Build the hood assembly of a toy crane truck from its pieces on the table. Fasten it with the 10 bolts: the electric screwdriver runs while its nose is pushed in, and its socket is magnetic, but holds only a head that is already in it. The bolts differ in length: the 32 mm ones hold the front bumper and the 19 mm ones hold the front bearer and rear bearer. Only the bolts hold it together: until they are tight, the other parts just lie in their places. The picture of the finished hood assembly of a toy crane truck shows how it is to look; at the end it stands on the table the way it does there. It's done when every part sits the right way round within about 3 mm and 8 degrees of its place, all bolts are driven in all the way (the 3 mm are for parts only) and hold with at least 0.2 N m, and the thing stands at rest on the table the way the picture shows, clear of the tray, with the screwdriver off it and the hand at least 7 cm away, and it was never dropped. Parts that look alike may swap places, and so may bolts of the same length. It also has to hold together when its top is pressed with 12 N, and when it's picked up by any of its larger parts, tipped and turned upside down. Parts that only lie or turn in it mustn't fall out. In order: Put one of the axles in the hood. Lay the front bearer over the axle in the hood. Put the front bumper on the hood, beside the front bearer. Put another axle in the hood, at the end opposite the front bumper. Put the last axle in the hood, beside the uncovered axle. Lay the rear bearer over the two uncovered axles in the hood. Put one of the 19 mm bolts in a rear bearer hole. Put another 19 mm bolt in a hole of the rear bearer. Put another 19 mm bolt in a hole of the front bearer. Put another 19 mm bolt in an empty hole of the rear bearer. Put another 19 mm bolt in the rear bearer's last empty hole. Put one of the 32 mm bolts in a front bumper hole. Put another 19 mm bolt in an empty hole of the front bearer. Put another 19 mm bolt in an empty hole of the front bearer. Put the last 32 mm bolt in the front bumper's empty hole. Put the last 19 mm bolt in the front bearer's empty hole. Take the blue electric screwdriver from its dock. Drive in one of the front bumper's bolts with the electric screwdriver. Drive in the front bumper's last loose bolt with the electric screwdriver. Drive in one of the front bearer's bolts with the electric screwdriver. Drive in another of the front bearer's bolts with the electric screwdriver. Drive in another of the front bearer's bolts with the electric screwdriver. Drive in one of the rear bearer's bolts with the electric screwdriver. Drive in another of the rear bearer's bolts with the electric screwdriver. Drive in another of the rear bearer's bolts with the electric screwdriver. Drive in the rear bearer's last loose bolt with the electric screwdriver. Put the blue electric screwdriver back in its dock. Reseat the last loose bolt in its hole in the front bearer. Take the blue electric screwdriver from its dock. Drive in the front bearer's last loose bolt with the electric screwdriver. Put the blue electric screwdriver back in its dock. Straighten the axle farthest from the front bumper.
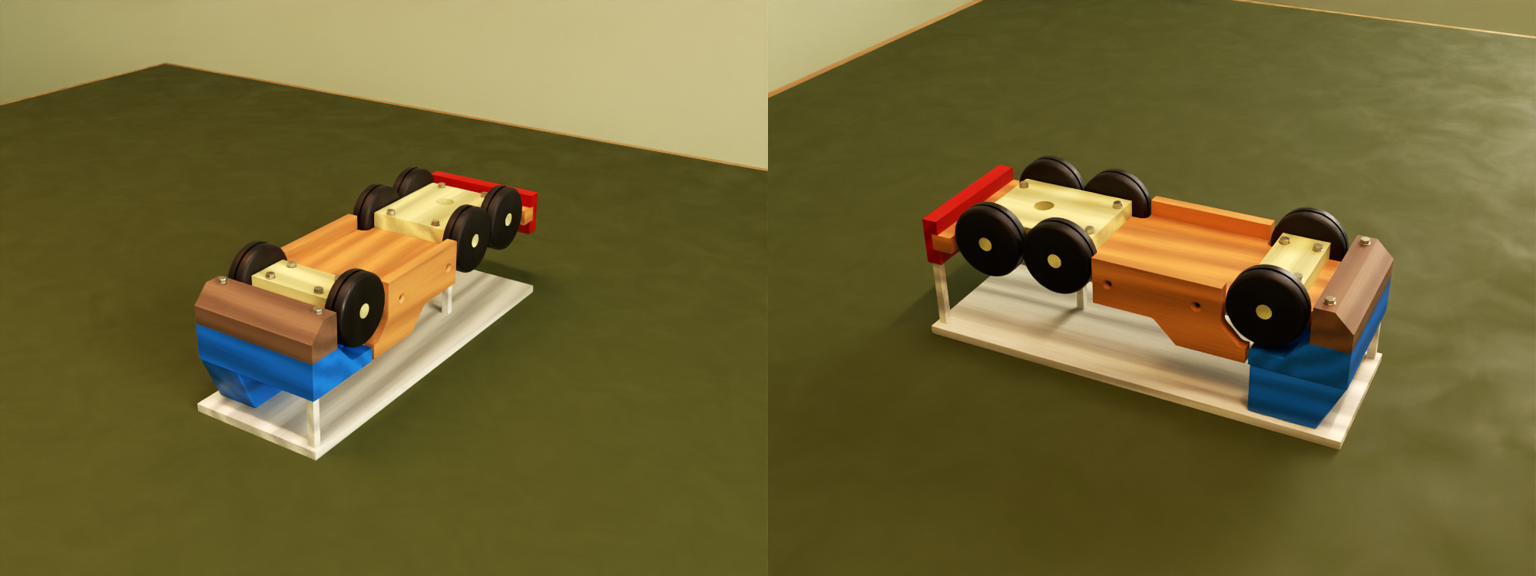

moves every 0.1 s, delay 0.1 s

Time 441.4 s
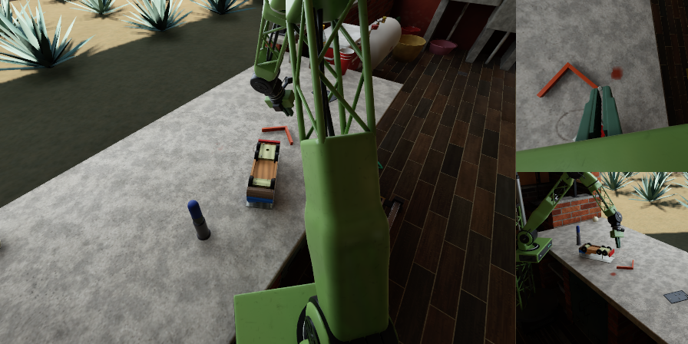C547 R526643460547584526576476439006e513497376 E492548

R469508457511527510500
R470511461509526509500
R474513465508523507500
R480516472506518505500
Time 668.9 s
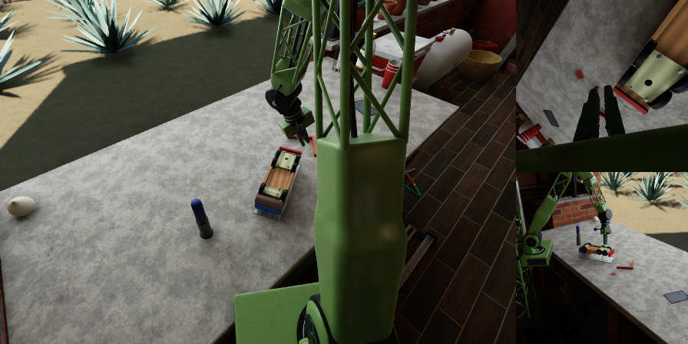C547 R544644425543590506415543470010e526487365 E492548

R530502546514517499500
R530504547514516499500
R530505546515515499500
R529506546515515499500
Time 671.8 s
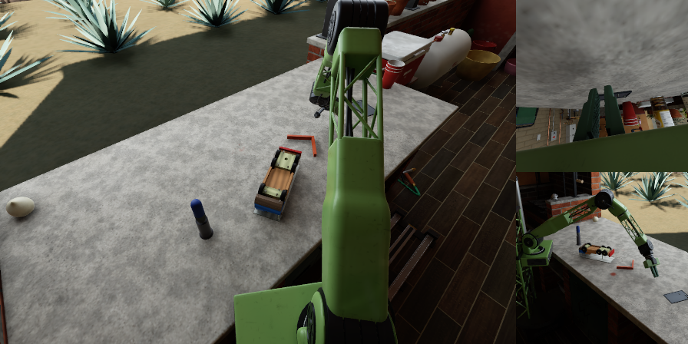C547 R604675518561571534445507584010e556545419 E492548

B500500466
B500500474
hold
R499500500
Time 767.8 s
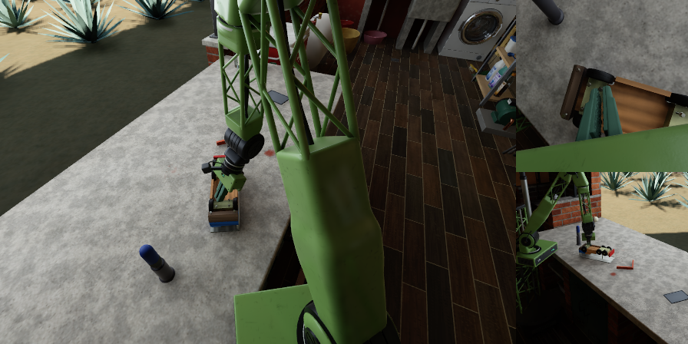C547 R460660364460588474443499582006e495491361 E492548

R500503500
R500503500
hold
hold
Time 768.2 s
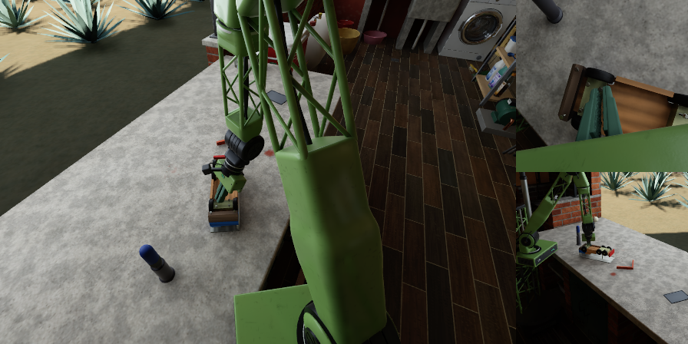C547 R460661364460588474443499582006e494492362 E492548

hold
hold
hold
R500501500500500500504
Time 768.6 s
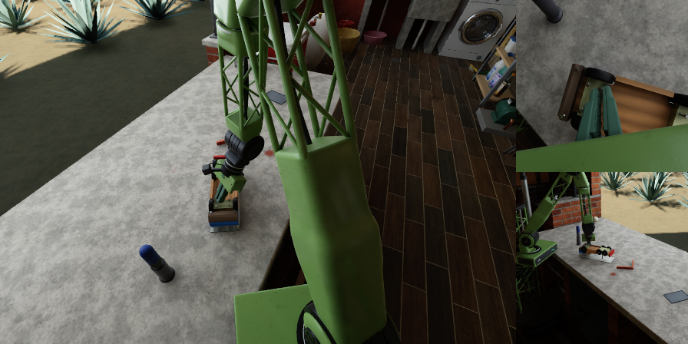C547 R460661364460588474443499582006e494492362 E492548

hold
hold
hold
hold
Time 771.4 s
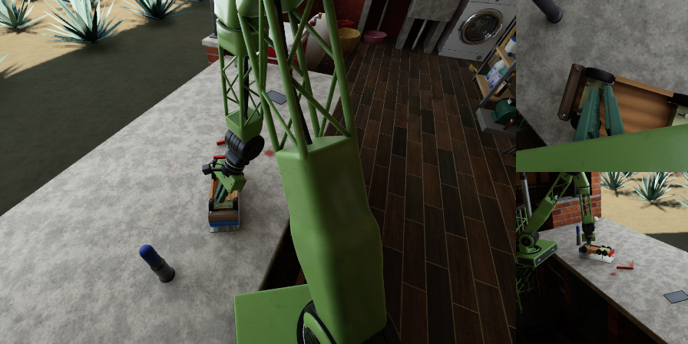C547 R460661364460588474443499582010e494492362 E492548

hold
hold
hold
hold
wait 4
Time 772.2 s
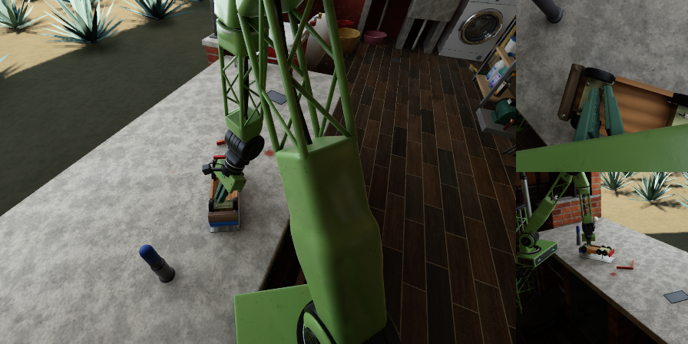C547 R460661364460588474443499582010e494492362 E492548

R500498500
R500494500
R500487500
R499481502501500500540
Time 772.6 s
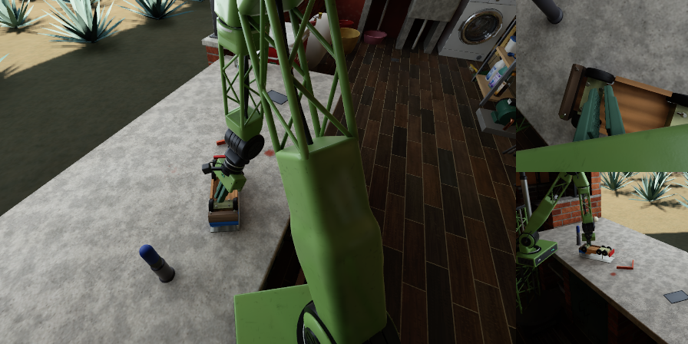C547 R460658364460588474443499582010e496490359 E492548

R496478507503502501540
R493478515506504503540
R491479527509508504527
R489478539512514504500
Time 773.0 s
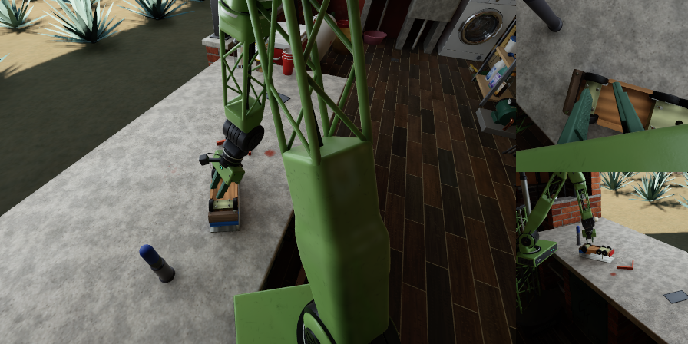C547 R457649371456588484449490586056e501483349 E492548

R492480543512518502500
R498485540511520501500
R503488538510520500500
R511489536509518497500
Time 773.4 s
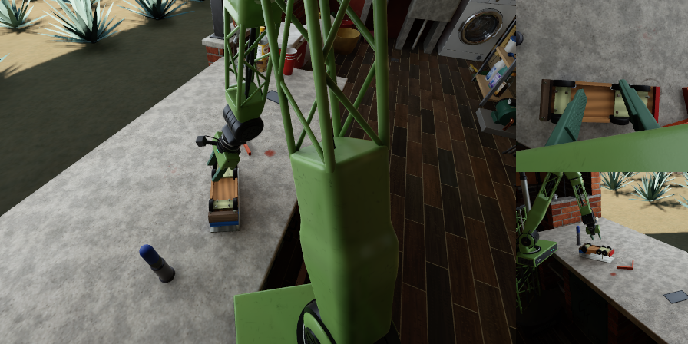C547 R455642387453588508472476593055e504479343 E492548

R520490534508516493500
R526490532508514490500
R527492522508506488500
R525494510507496487500
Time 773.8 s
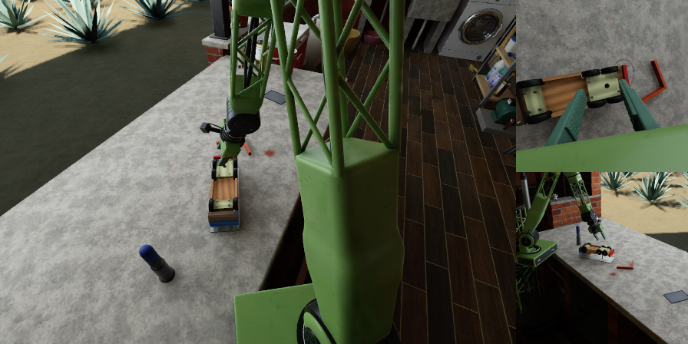C547 R465638402468590529487466593055e507476338 E492548

R524495506506491486500
R520496504505491488500
R513498502503494491500
R509499501502496493500
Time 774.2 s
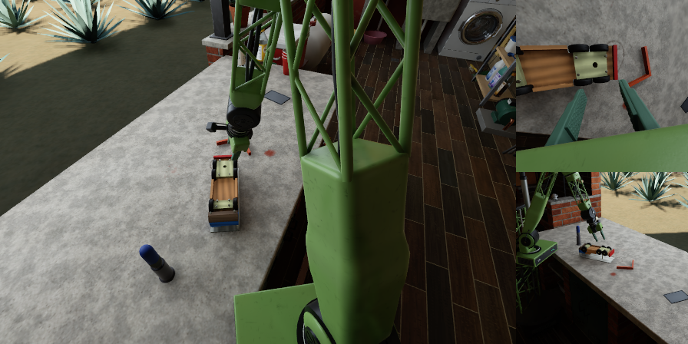C547 R473636403479592532471463588055e509474335 E492548

R508499501502496494500
R508499500501495494500
R507499499501495494500
R507499500500496494500
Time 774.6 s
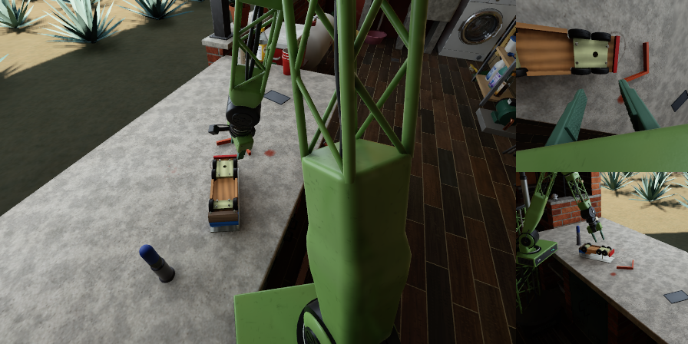C547 R476636403485593533462464585055e509474334 E492548

R508499500500496494500
R509498500500495493500
R514497497498496491500
R520496493496496489500
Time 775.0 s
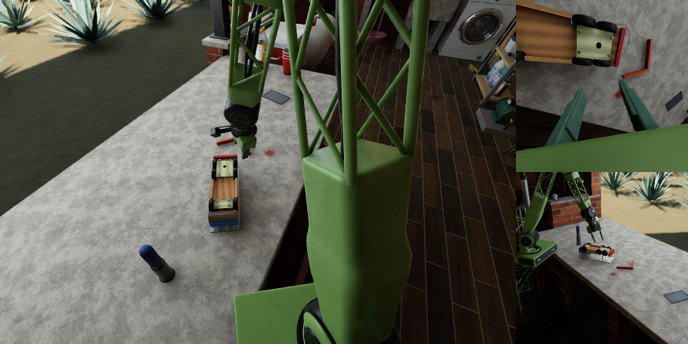C547 R481635403494595532452470582055e509473333 E492548

R523496491495496488500
R521496489494498489500
R513497485493504494500
R505497480491510499500
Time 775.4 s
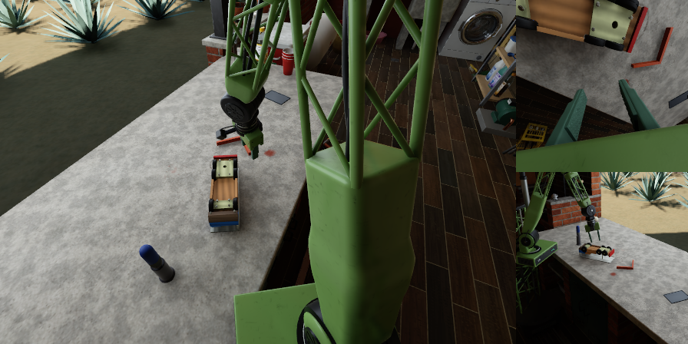C547 R489633399507597524446483582055e511472330 E492548

R501496478490512502500
R496496478490512504500
R491495477490513505500
R488496480490512506500
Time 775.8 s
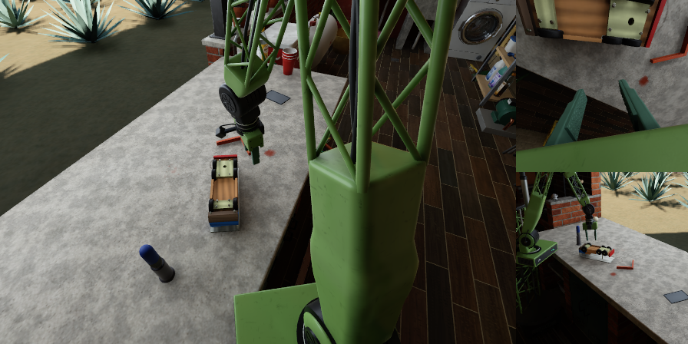C547 R489632389506599509462494592055e512470327 E492548

R490497486493508505500
R494498493496504503500
hold
R500500499
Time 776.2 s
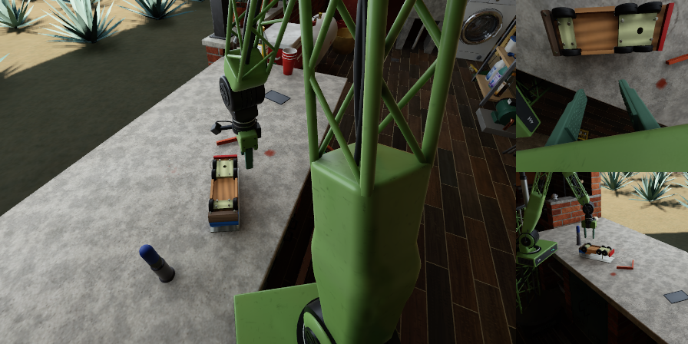C547 R485630383501600500472500596055e513470326 E492548

hold
R500500500
hold
B498502503
B490507512
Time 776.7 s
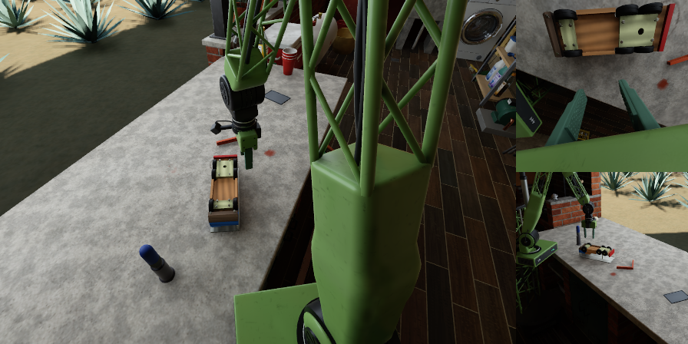C547 R485630383501600500472501596055e512470326 E492548

B478514525
B467521539
B459528549
B455534555
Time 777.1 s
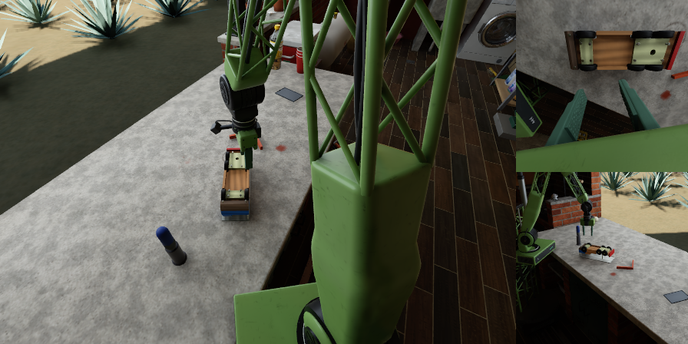C547 R485630383501600500472501596055e510470323 E492548

B454538558
B456538558
B462536553
B471532544
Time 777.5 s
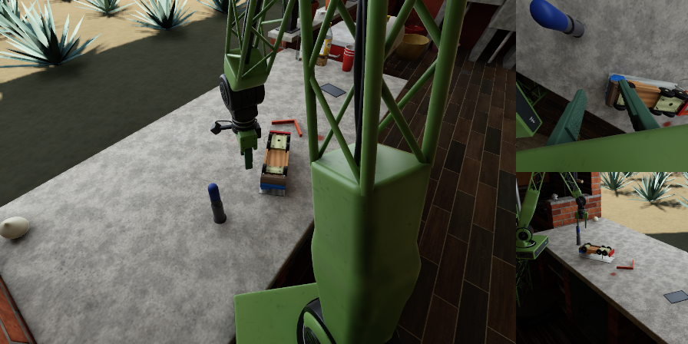C547 R485630383501600500472500596055e510470324 E492548

B479524532
B488514519
hold
hold
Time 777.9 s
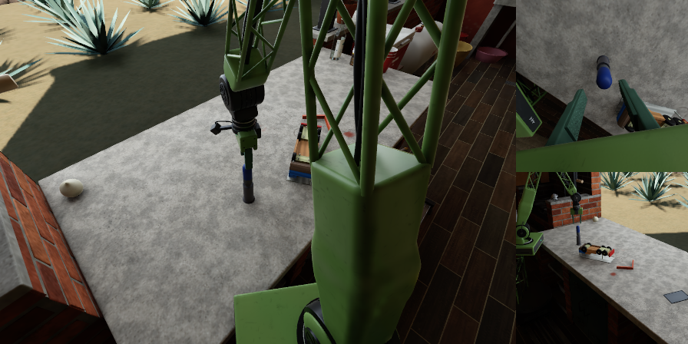C547 R485630383501600500472500596055e513470326 E492548

hold
hold
hold
hold
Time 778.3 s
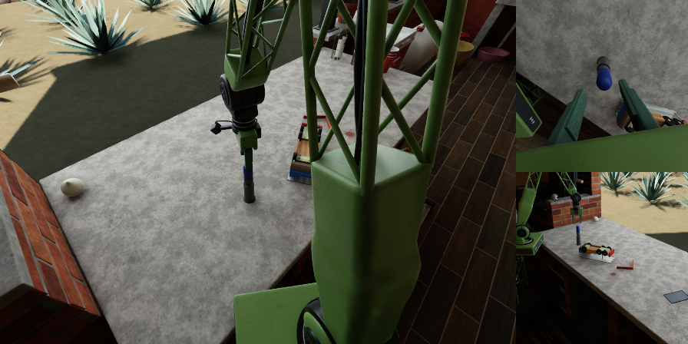C547 R485630383501600500472500596055e513470326 E492548

hold
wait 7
R500502500
R500504500
R501505501
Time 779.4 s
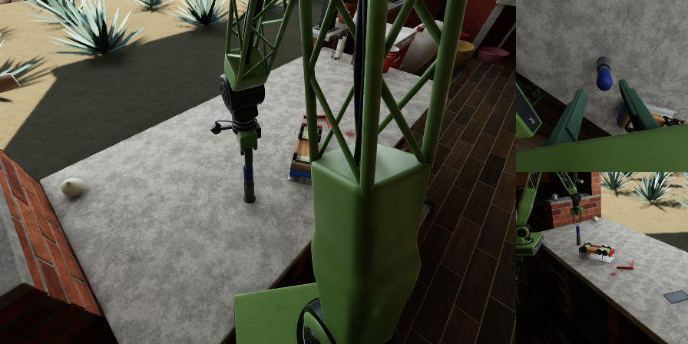C547 R485631383501600500472500596055e512470327 E492548

R501505501
hold
R500501500
hold
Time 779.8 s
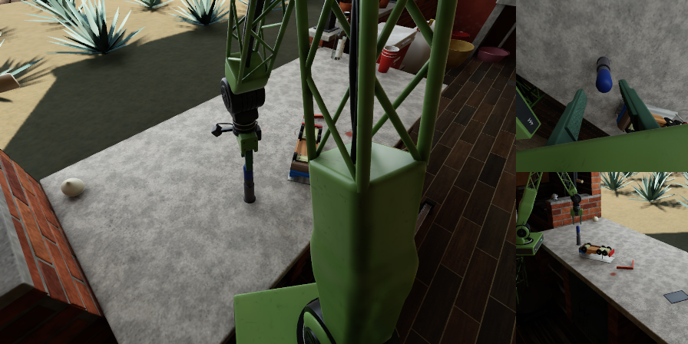C547 R486632384501600500472501596055e512471328 E492548

hold
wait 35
R500501500
R501504501
R502508503
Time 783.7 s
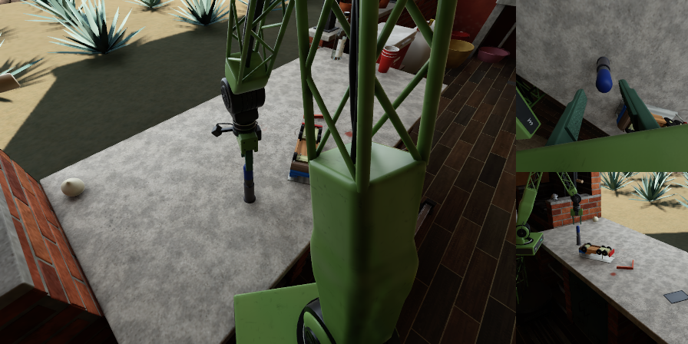C547 R486633384501600500472501596055e512471329 E492548

R503513504
R502516503
R501520501
R500522500
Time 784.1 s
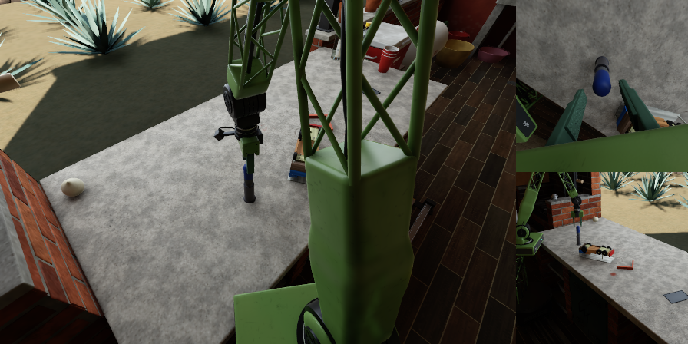C547 R487640385501600500472501596055e509474336 E492548

R500527500
R500529500
R500527500
R500522500
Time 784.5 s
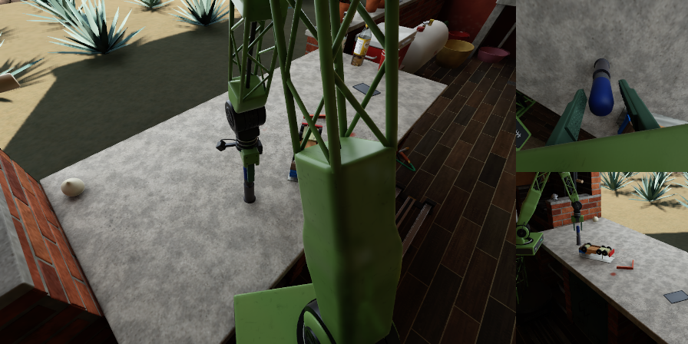C547 R487652385501600500472501596055e504481347 E492548

R500515500
R500508500
R500503500
hold
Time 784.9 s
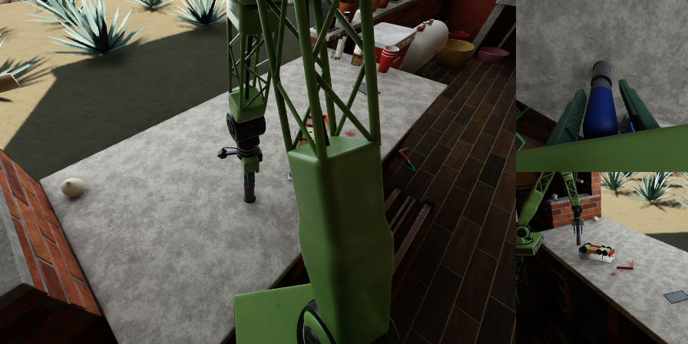C547 R487656385501600500472501596055e502484351 E492548

hold
R500499500500500500460
R500500500500500500460
R500500500500500500460
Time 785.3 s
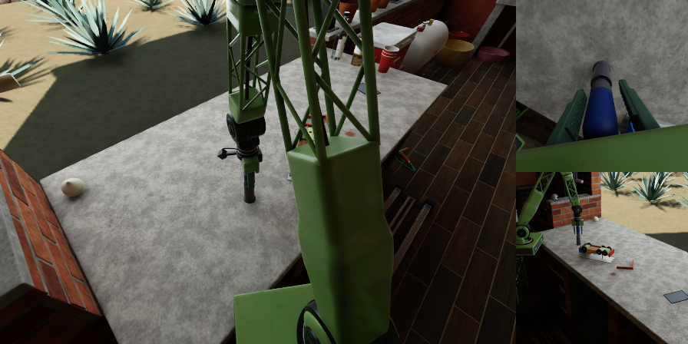C547 R487656385501600500472500596037e502483351 E492548

R500500500500500500463
hold
hold
hold
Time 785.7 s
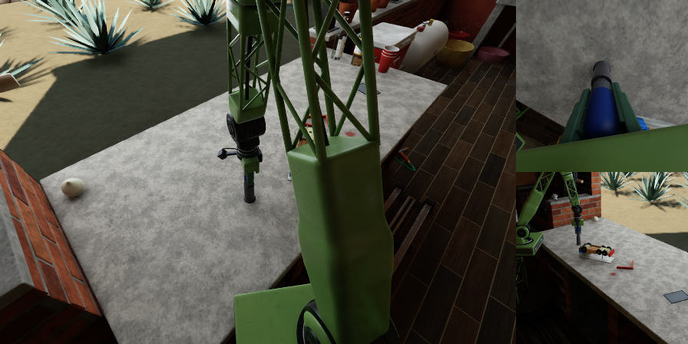C547 R487657385501600499472501596033e502484352 E492548

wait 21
R500499501
R500496501
R500490501
R500482500
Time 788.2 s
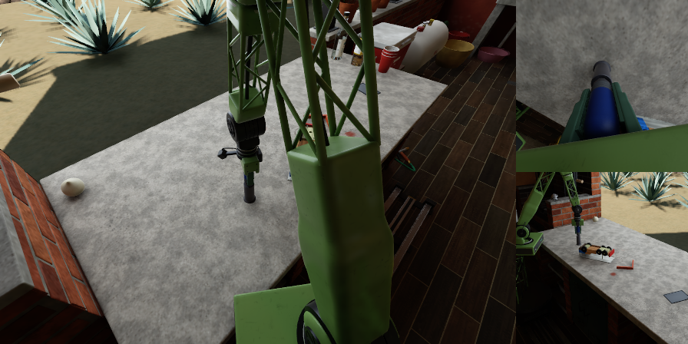C547 R487655385501600500472501596033e503482350 E492548

R500475499
R499469500
R500465500
R500462500
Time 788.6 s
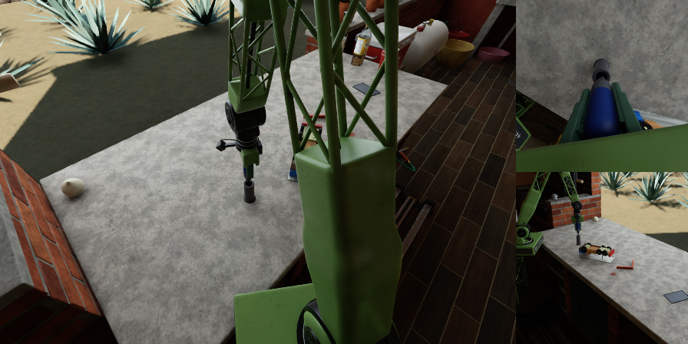C547 R486642385501600500472500596033e508475338 E492548

R504462502501503501500
R509464505502507501500
R518469511502512501500
R527476517501519501500
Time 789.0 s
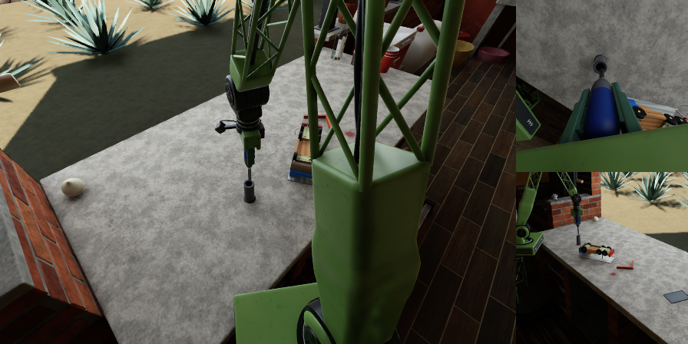C547 R489628387500600502479498598033e517469324 E492548

R535483522501525501500
R540490524501528500500
R543495525500530500500
R544498526499531500500
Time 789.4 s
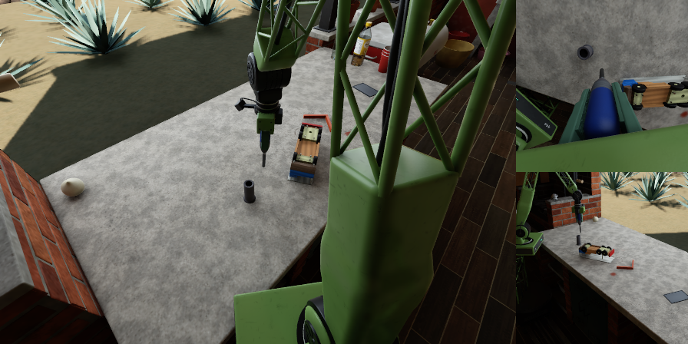C547 R505621396499600503518497598033e526468325 E492548

R543500526499529500500
R540502524499527500500
R535505520499524500500
R527508516499518499500
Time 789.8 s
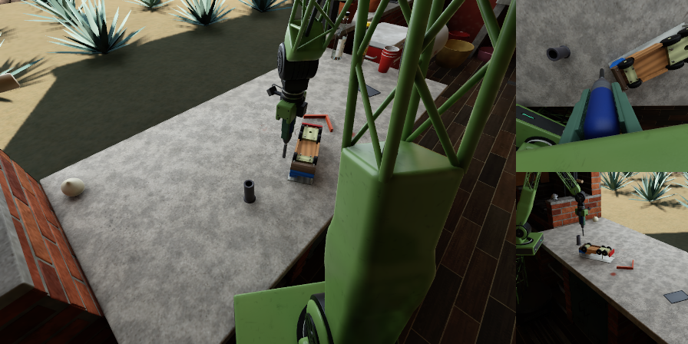C547 R524622408499600501561500579033e533470333 E492548

R517510511499512499500
R508511506499506499500
R503510502499502500500
R501508501
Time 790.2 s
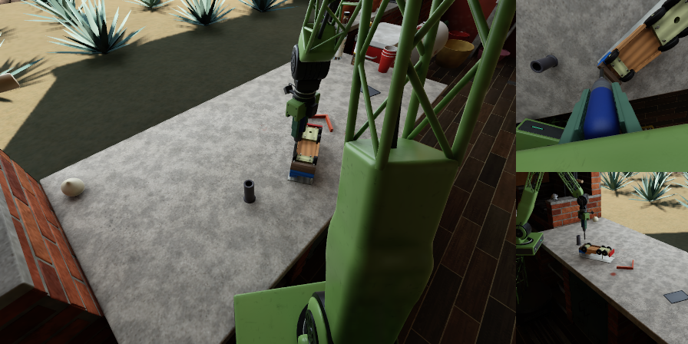C547 R529627411500600499570501572033e535473340 E492548

R500503500
hold
hold
hold
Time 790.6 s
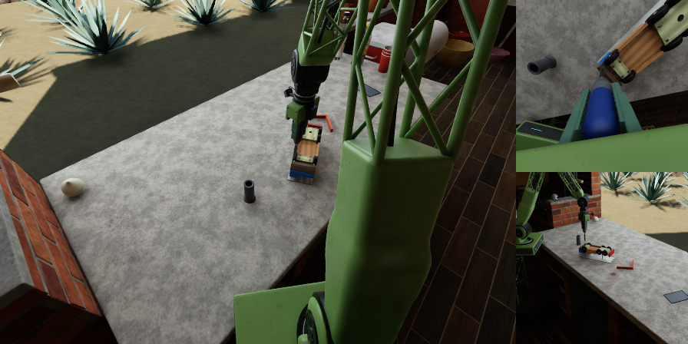C547 R529628411500600499569501572033e535474341 E492548

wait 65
R500500501
R501501502
R503503502
R503504502
R501505501
